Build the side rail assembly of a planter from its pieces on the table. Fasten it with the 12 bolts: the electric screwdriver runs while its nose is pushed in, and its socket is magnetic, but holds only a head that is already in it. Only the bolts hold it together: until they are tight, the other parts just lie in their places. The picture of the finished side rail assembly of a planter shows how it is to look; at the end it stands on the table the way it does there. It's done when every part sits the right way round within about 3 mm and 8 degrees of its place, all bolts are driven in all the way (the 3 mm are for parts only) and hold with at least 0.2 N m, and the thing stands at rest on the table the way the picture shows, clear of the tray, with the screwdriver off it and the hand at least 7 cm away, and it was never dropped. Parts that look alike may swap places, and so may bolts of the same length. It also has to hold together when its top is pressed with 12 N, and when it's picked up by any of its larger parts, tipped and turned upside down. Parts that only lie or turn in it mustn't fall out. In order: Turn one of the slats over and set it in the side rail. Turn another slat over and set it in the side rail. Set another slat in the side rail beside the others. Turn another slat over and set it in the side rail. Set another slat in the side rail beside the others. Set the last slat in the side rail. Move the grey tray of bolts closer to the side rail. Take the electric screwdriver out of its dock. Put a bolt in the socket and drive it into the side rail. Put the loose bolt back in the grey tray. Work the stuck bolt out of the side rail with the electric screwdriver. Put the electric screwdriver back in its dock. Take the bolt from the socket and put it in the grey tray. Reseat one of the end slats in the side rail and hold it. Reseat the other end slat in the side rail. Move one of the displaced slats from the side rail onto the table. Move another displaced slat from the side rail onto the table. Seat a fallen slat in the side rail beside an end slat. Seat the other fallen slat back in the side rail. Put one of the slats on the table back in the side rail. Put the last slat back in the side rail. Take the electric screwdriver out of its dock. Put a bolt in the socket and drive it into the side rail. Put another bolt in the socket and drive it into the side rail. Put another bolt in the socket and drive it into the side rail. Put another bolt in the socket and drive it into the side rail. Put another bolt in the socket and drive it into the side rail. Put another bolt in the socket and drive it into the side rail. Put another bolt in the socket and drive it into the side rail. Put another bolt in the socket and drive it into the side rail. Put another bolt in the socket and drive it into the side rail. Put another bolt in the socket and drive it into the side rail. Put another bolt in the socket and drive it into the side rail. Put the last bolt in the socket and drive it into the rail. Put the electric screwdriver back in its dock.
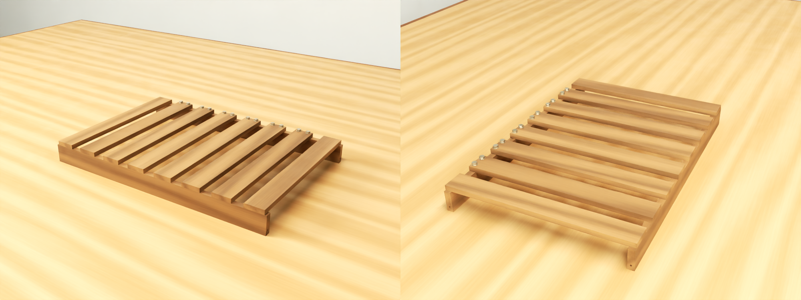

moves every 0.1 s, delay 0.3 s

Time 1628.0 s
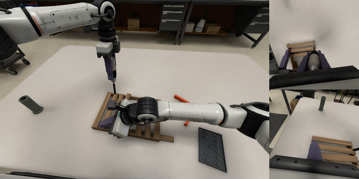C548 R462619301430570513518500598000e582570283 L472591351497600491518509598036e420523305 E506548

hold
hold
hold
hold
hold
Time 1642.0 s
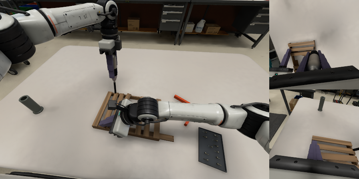C547 R462619302430569515519498598000e583570283 L473591354497599484518516597036e429525307 E506548

hold
hold
hold
hold
L498507502
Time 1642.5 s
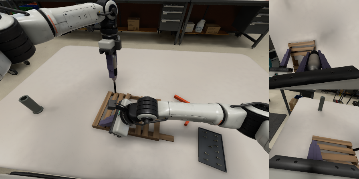C547 R462619302430570515519498598000e582570283 L473591355497599484518516597036e429525307 E506548

L498505502
L498507502
L498506502
hold
hold
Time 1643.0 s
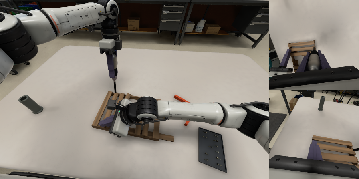C548 R462619302430570515519499598000e582570283 L473591355497599484518517597036e430525307 E506548

hold
hold
hold
hold
hold
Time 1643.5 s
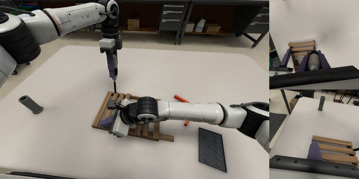C548 R462618301430570514519499598000e582570283 L473591355496598482518518597036e431525307 E506548

hold
hold
hold
hold
hold
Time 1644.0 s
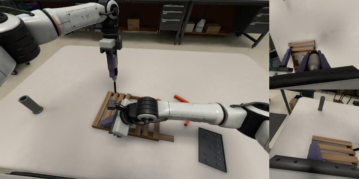C548 R462618301430570515519499598000e582570282 L473591355496598482518518597036e431525307 E506548

hold
hold
hold
hold
hold
